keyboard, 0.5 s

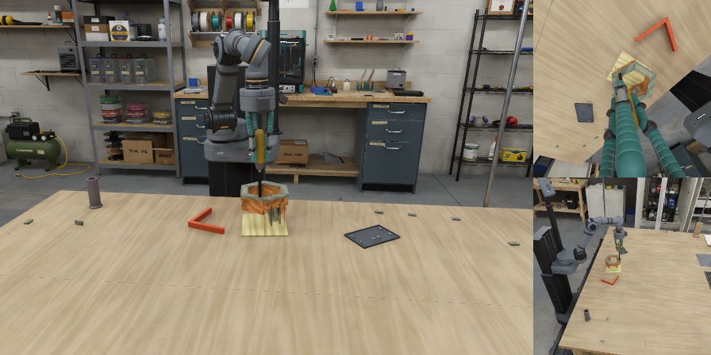R -20 334 1142, 3 100 -1, -97 3 24, 30. Base. Camera 595, 0 33 94, 100 0 0

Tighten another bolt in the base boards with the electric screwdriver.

> f1 x10
